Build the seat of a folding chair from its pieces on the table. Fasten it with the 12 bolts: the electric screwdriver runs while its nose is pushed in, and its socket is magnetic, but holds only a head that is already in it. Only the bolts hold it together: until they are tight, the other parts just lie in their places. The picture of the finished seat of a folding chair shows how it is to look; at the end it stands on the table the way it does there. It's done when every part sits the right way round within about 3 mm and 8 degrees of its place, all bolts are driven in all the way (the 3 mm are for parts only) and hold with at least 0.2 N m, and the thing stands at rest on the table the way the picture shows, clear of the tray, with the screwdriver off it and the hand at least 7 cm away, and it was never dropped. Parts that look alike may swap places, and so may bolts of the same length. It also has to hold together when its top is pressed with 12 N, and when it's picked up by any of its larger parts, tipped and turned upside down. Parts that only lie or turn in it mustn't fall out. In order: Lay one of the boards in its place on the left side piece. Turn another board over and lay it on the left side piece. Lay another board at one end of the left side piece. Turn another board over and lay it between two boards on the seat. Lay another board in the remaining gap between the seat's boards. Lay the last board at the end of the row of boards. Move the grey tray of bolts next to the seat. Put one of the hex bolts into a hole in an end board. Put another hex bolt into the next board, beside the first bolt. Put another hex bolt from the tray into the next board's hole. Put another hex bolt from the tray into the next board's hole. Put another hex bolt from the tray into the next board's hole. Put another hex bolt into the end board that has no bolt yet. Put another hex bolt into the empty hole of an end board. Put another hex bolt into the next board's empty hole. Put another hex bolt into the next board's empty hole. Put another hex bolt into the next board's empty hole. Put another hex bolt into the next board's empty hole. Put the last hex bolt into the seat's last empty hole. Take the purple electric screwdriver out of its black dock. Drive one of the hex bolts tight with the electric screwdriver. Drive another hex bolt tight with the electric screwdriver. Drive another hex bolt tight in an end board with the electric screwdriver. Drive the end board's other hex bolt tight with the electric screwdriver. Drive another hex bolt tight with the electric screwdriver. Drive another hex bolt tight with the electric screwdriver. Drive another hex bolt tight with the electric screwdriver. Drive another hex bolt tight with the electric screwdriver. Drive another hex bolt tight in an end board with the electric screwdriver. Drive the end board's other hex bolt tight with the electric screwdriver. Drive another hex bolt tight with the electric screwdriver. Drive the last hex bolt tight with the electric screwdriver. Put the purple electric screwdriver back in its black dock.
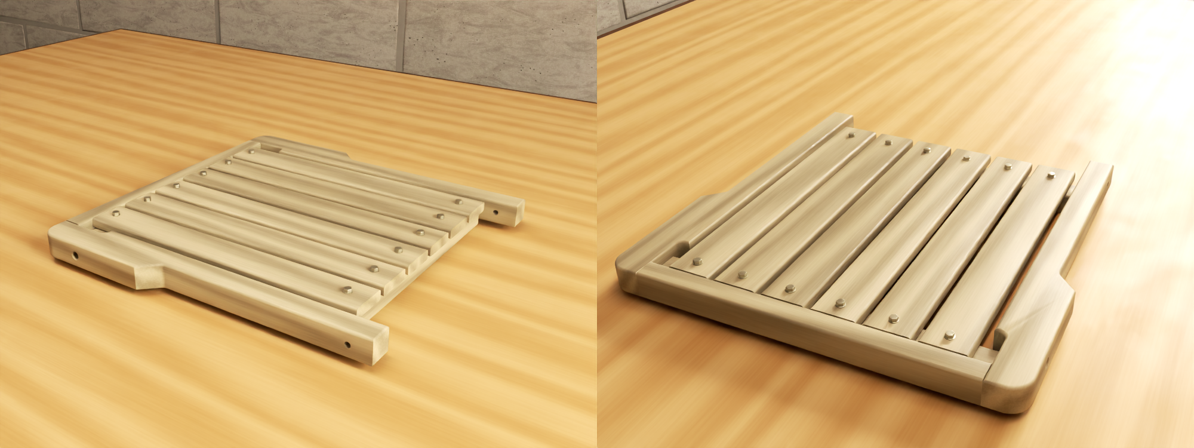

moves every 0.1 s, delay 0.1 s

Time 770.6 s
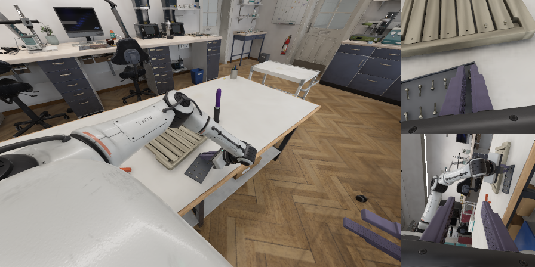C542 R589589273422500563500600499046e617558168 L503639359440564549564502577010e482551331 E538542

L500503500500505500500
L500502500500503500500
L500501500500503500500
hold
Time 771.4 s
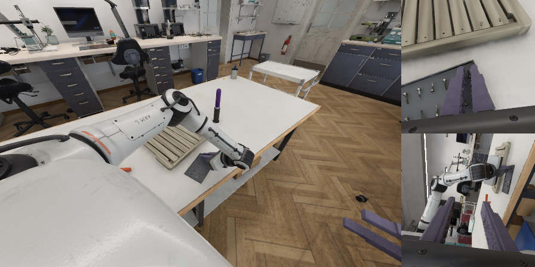C542 R589589273422500563500600499046e617558168 L502640359445564553570502571010e480551331 E538542

hold
hold
hold
L500501500500500500497
hold
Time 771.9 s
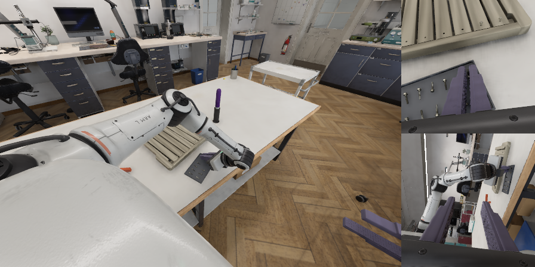C542 R589589273422500563500600499046e617558168 L503640359445564553570502571006e480551331 E538542

hold
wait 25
L499496501499500499500
L498486502497500497500
L495481505493500493500
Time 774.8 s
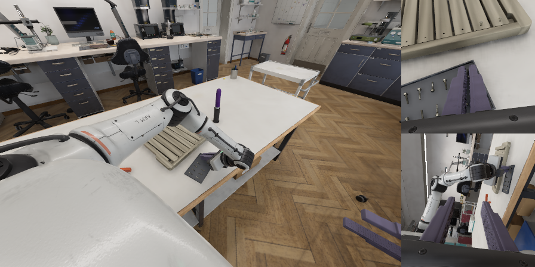C542 R589589273422500563500600499046e617558168 L502640359445564553570502571006e480550332 E538542

L490486508486500487500
L488492511481500482500
L487495512479500479500e433481509
Re500500500 L488496513478500479500
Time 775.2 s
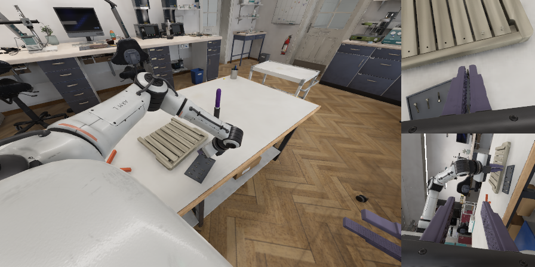C542 R589589273422500563500600499046e617558168 L499633362459582539571502570006e460541338 E538542

L489496512478500479500e441496497
L488496511479500479500
L489492513480499479500
L488494512479500479500
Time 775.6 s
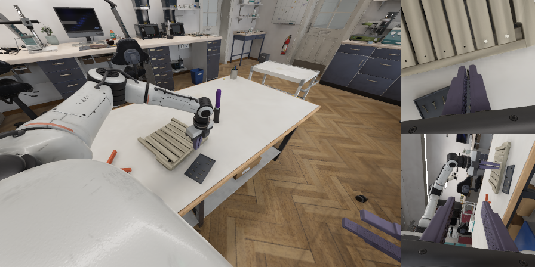C542 R590590273422500563500600499046e617558168 L493632368489599509572502570006e434539337 E538542

L489492513479500479500
L488492512479500480500
L489493510481501481500
L493497508485501484500
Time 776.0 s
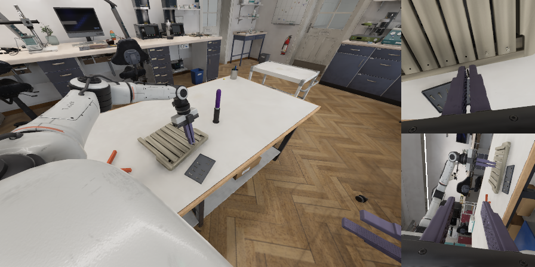C542 R589590273422500563500600499046e617558168 L488629373520595477571502570006e426544335 E538542

L496502506490500489500
L497506503495500494500
L498508501498500498500
L499507501
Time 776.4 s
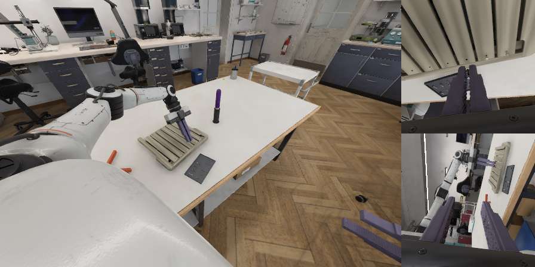C542 R589590273422500563500600499046e617558168 L485629376536585462572501569006e431550335 E538542

L500505501
L500503500
hold
hold
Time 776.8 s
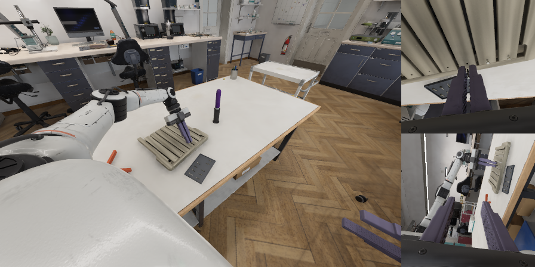C542 R589590273422500563500600499046e617558168 L485631376536585461572501569006e433552336 E538542

hold
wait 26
L500503500
L501506500
L501508500
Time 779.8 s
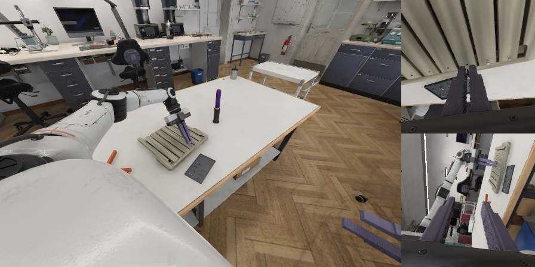C542 R589590273422500563500600499046e617558168 L485632376536585461572501569006e433552336 E538542

L500507500
L500504500
hold
L500501500
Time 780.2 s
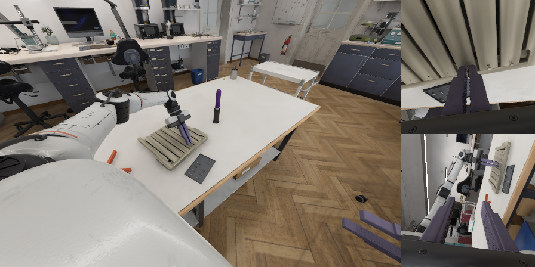C542 R589590273422500563500600499046e617558168 L485635376536585461572501569006e434553336 E538542

hold
L500501500
L500501500
L500501500
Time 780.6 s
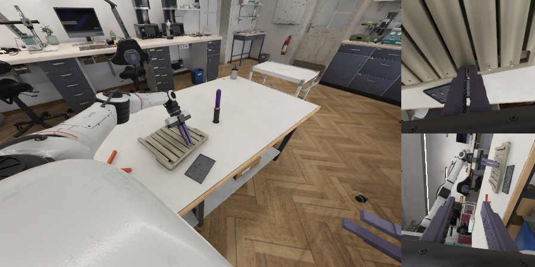C542 R589590273422500563500600499046e617558168 L485635376536585461572501569006e434554335 E538542

L500501500
L500501500
hold
hold
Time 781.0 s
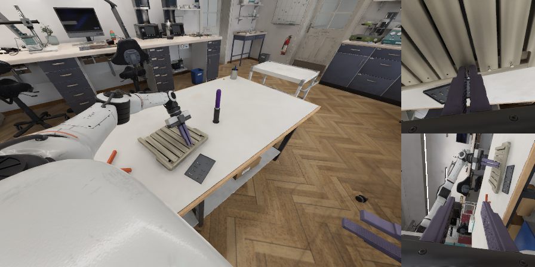C542 R589590273422500563500600499046e617558168 L485635376536585461572501569006e435554335 E538542

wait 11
L500501500
hold
L500501500500500500507
L500501500
hold
hold
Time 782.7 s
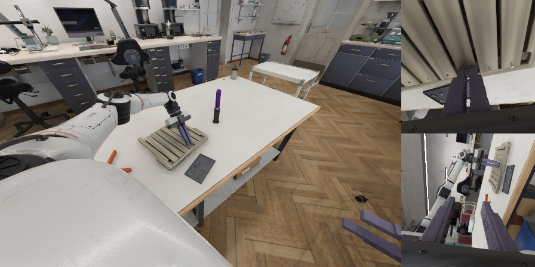C542 R589590273422500563500600499046e617558168 L485636376536585461572501569006e435554336 E538542

hold
hold
hold
hold
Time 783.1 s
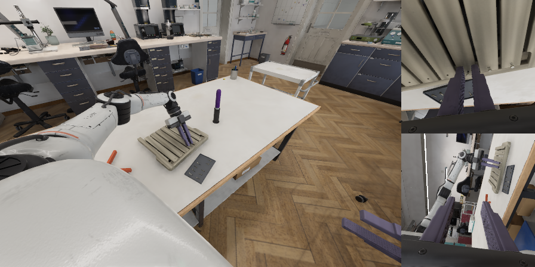C542 R589590273422500563500600499046e617558168 L485636376536585461572501569013e435554336 E538542

hold
hold
hold
hold
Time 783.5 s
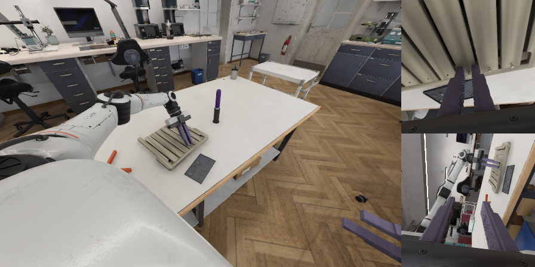C542 R589590273422500563500600499046e617558168 L485636376536585461572501569013e435554336 E538542

hold
hold
hold
hold
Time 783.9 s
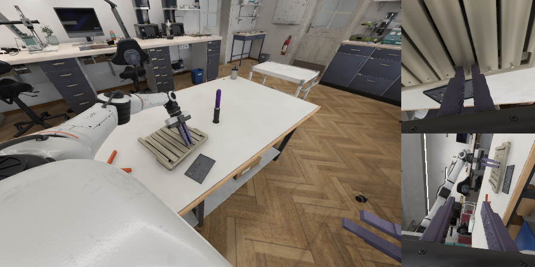C542 R589590273422500563500600499046e617558168 L485636376536585461572501569013e435554336 E538542

hold
hold
L500497500501500500500
L501489498502499502500
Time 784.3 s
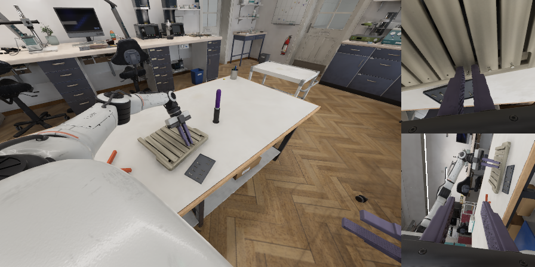C542 R589590273422500563500600499046e617558168 L485636376536585461572501569013e435554336 E538542

L502484494505499506505e477479499
L503489489510499511500
L504497485513498514500
L505500482516498517500
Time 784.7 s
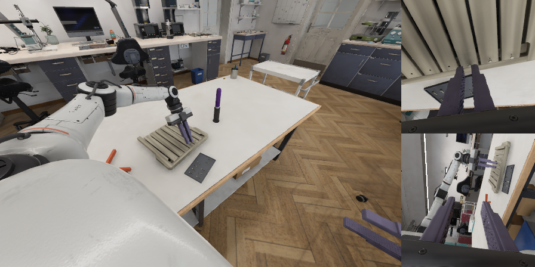C542 R589588273422500562500600499046e617558167 L486629374528591469571502570013e426545335 E538542

L505503479518498520500
L506503477519498521500
L506503477520498522500
L506502478520497523500e539490511
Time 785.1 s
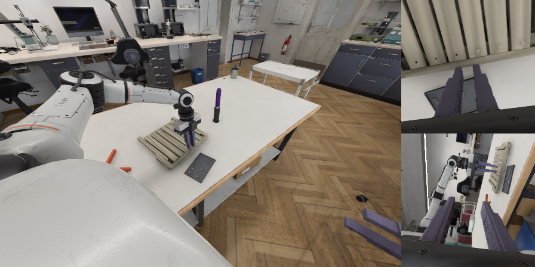C542 R589588273422500563500600499046e617558168 L488630365501600496568502573018e424538334 E538542

L506500478519497523500
L505499477519497523500
L505499477519497523500
L505500478518497522500
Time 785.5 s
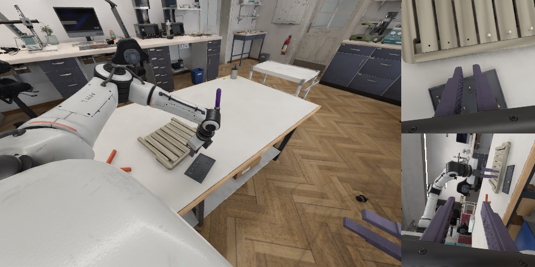C542 R589589273422500562500600499046e617558168 L491631354467591525564503576018e445537339 E538542

L505500479516497520500
L504503483513498515500
L504506489509499510500e536514488
L502508494504499506500
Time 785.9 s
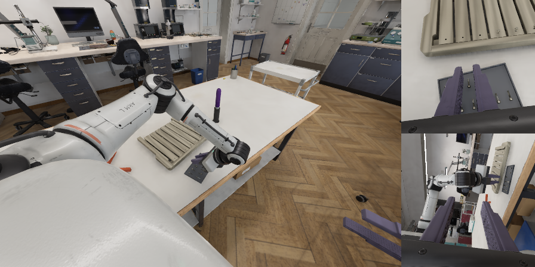C542 R589589273422500563500600499046e617558168 L493631346442569543561501579018e472543335 E538542

L500508498
L499507500
L500505500
hold
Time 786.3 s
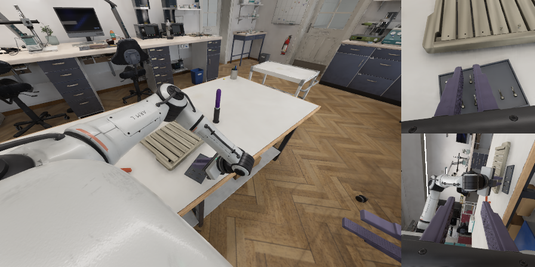C542 R589590273422500563500600499046e617558168 L494635344438564545560502580018e477548333 E538542

hold
hold
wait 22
L500501500500500500496
L500505501500499500500
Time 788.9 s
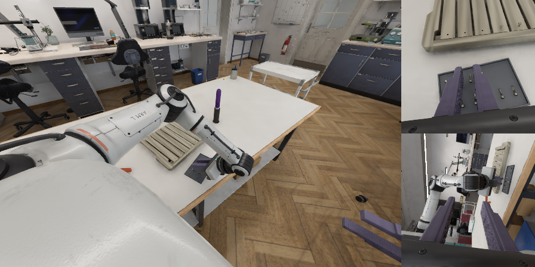C542 R589590273422500563500600499046e617558168 L494636344438564545560502580018e477548333 E538542

L501510501500498500500
L501511501500498500500
L500509500
L499505500
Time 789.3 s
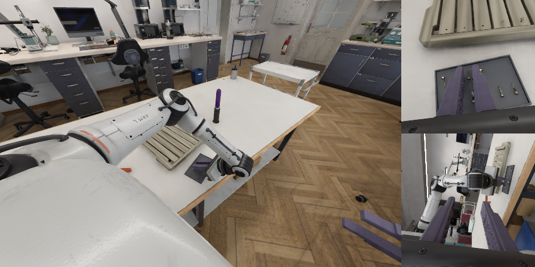C542 R589590273422500563500600499046e617558168 L494640344437564543558502581014e478551332 E538542

L500503500
L500502500
L500501500500500500503
L500501500500500500496
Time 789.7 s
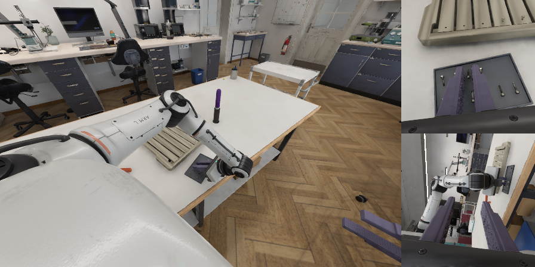C542 R589590273422500563500600499046e617558168 L494641345437564544558502581014e479552332 E538542

hold
L500501500500500500496
hold
L499501500500500500497
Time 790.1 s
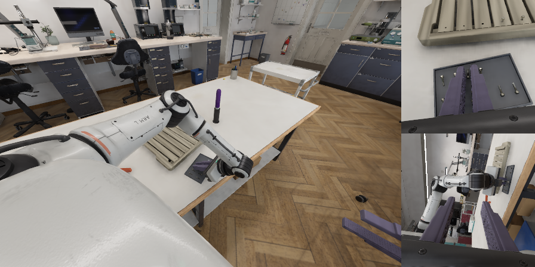C542 R589590273422500563500600499046e617558168 L494641345437564544558502582012e479552332 E538542

L499501499500500500497
hold
L500501500499500499497
L500501501500500499497
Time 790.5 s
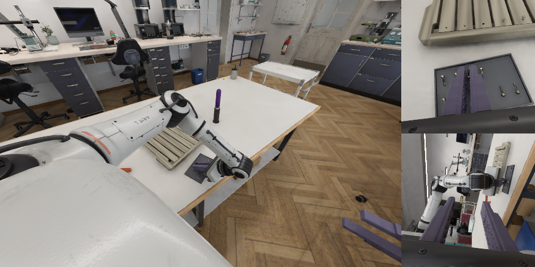C542 R589590273422500563500600499046e617558168 L494641344436564544558502582006e479552332 E538542

L500501501500500500497
hold
L500500500500500500500
hold
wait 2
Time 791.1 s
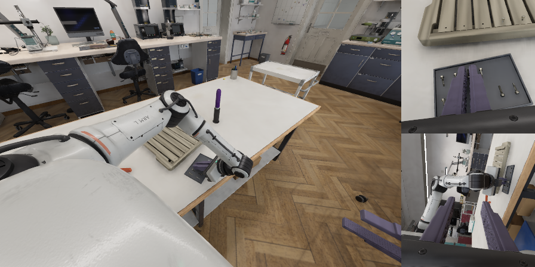C542 R589590273422500563500600499046e617558168 L494641345437564544558502582006e479552332 E538542

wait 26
L500498500
L499488501499500498500
L497481504496500495500
L493484510491500487500
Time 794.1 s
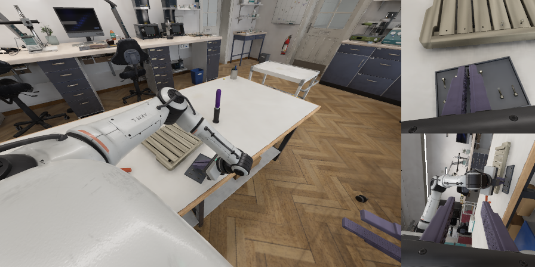C542 R589590273422500563500600499046e617558168 L494637345438566543558501581006e477550333 E538542

L490491514486500480500
L489494517483500477500
L489495517482500476500
L490496517482500476500
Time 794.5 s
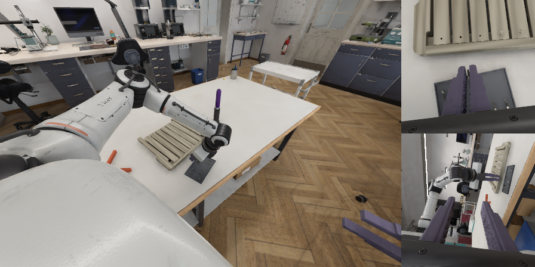C542 R589590273422500563500600499046e617558168 L489633351462589526559501581006e452540339 E538542

L490496516482500476500
L490495517482499476500
L490494517483500476500
L490493517483500476500
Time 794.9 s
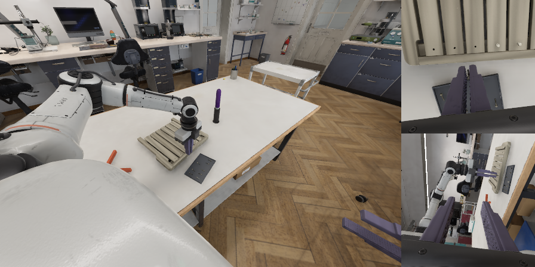C542 R590590273422500563500600499046e617558168 L485631359497600499559502581006e422539334 E538542

L490492516483500476500
L490493516484500477500e490505494
Re500500500 L492496514486500480500
L495501510491500485500e505508502
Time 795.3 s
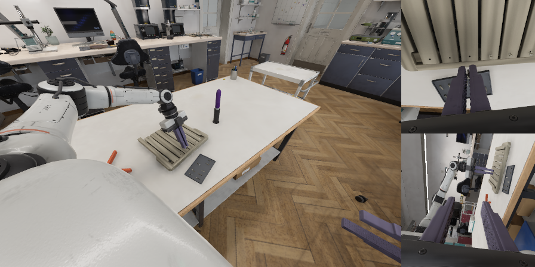C542 R590591273422500563500600499046e617559168 L480629366532591475559502581006e412543328 E538542

Re500502499 L497505506494501490500
L499506503e506504503
L499508500
L501504500
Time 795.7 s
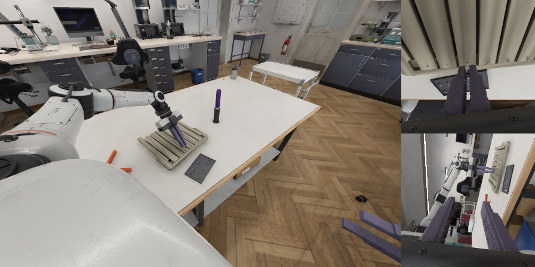C542 R589590273422500563500600499046e617559168 L479630369543584468560500580006e414545329 E538542

L499505499
L500502500
hold
hold
hold
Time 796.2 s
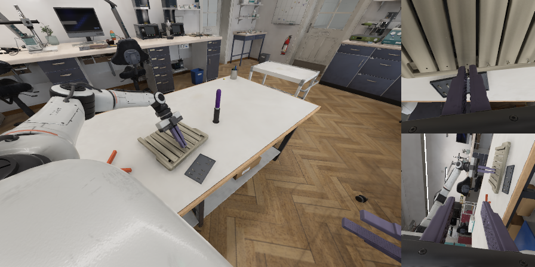C542 R589590273422500563500600499046e617558168 L478632369542585468560500580006e414546330 E538542

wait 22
L500501500
L500504500
L500507499
L500507499
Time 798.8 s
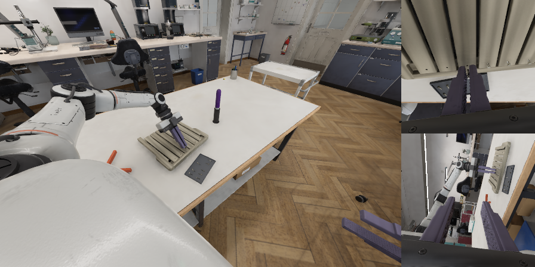C542 R589590273422500563500600499046e617558168 L478633369542585468560500580006e415546330 E538542

L500505500
L500503500
L500502500
hold
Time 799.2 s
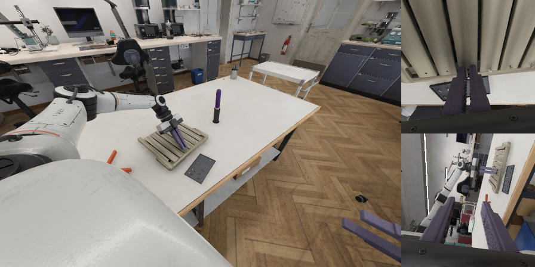C542 R589590273422500563500600499046e617558168 L478635368542585468560501580006e415547330 E538542

L500501500
hold
L500502500
hold
hold
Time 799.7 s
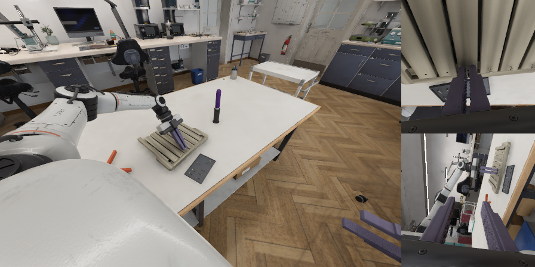C542 R589590273422500563500600499046e617558168 L478635368542585468560500580006e415547330 E538542

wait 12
L500501500
hold
L500501500
L500501500500500500507
hold
hold
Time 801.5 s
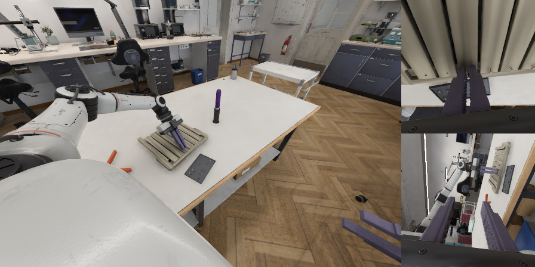C542 R589590273422500563500600499046e617558168 L478636368542585468560500580006e415547330 E538542

hold
hold
hold
hold
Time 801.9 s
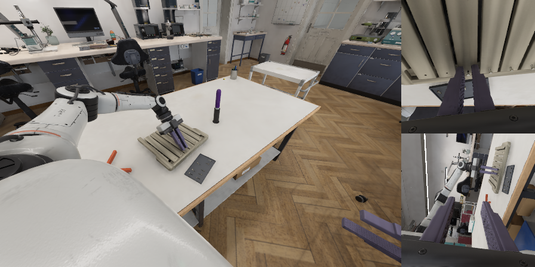C542 R589590273422500563500600499046e617558168 L478636368542585468560500580013e415547330 E538542

hold
hold
hold
hold
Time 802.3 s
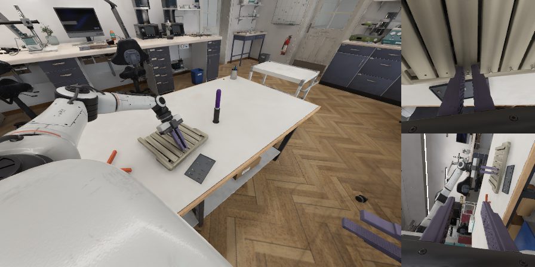C542 R589590273422500563500600499046e617558168 L478636368542585468560500580013e415547330 E538542

hold
hold
hold
hold
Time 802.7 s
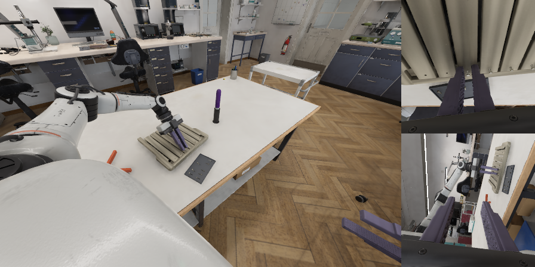C542 R589590273422500563500600499046e617558168 L478636368542585468560500580013e415547330 E538542

hold
hold
hold
hold
